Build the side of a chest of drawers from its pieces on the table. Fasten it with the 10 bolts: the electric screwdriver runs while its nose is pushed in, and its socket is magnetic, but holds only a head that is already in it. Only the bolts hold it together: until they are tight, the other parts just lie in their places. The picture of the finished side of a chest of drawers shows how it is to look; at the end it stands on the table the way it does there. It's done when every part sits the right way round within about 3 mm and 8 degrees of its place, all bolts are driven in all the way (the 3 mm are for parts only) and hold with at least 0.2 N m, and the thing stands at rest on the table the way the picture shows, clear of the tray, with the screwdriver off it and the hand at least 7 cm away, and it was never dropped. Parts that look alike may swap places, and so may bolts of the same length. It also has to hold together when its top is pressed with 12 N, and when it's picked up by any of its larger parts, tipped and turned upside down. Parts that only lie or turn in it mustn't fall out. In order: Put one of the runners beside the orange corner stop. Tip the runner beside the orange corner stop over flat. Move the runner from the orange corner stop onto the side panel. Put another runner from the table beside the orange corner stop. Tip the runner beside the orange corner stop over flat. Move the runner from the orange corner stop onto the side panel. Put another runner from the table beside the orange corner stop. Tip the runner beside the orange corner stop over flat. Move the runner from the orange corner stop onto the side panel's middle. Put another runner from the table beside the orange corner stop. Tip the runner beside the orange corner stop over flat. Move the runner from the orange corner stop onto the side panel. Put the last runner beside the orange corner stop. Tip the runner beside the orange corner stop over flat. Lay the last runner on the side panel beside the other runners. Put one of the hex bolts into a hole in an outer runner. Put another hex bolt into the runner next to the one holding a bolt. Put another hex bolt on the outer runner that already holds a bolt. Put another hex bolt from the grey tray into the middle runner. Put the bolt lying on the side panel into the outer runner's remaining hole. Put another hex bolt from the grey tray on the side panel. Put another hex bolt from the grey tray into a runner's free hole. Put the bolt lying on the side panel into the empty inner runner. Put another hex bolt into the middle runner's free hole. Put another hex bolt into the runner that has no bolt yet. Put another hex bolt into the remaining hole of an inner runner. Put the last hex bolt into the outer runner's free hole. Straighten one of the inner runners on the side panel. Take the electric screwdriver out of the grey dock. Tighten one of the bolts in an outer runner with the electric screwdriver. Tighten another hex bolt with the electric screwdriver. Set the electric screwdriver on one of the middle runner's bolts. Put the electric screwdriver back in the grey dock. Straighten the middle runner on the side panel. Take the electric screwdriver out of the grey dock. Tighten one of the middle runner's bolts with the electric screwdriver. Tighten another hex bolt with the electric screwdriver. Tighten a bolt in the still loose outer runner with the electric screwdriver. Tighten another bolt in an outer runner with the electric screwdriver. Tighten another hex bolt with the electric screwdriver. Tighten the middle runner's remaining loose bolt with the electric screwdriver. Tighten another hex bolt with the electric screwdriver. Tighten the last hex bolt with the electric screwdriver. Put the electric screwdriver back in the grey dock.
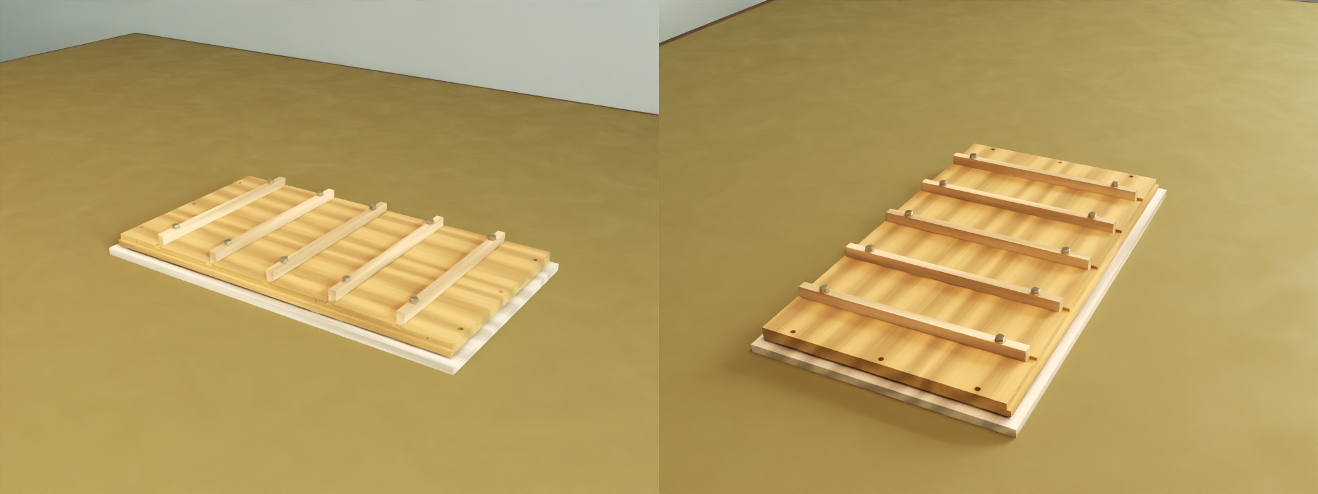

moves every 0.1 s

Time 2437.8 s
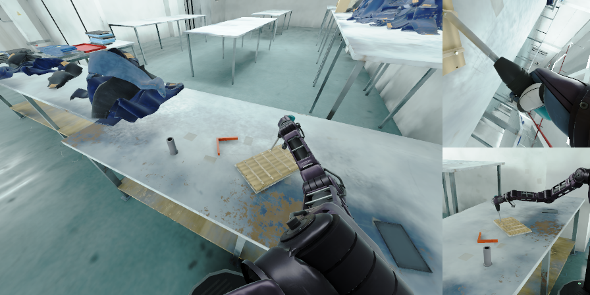C545 R590620408579542544449507586000t514538601i517544603m504539601r491539600l477551592e572601303 E466544

R492487494502500497500
R485486490503500494500
R477487487505500491500
R473489485506500490500
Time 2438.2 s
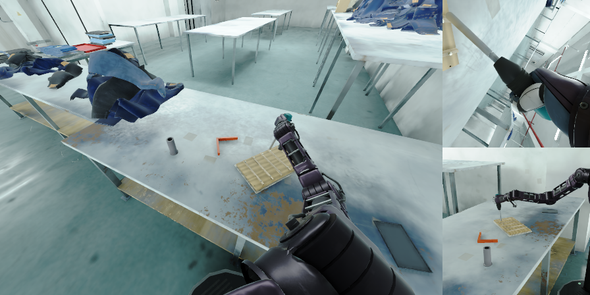C545 R584615405582533546449507586000t514538601i517544603m504539601r491539600l477551592e572604300 E466544

R472492484506500489500
R472493484506501488500
R472492484506501488500
R472491485506500489500
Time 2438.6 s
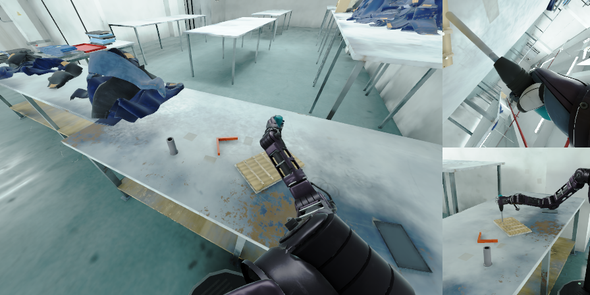C545 R572611398587512548451508587000t514538601i517544603m504539601r491539600l477551592e568611295 E466544

R475492486506500490500
R481495488505500491500
R489497493
R496498497i499480488
